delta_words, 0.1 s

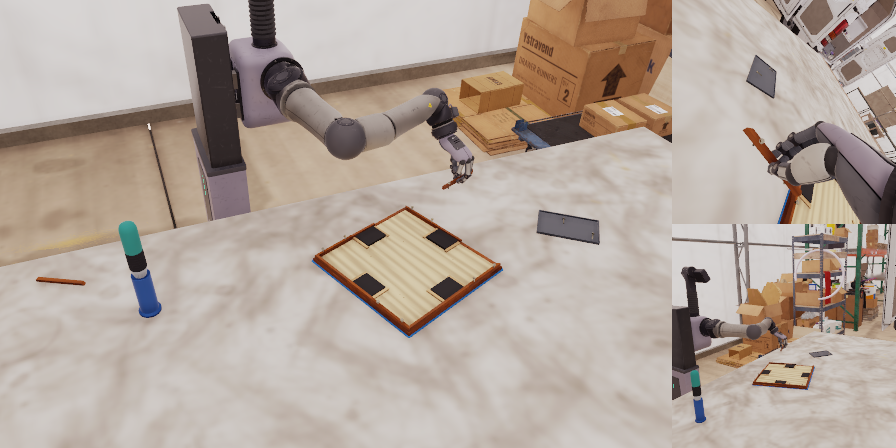R 309 821 1258, -1 100 1, 65 1 -76, 2, tips 13 33 105, 20 48 106, 6 47 105, -9 36 48. Base. Camera 914, 0 61 79, 100 0 0

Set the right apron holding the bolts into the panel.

R right 0 close 1t501509497i500497499m500496498r500499500 B491500500
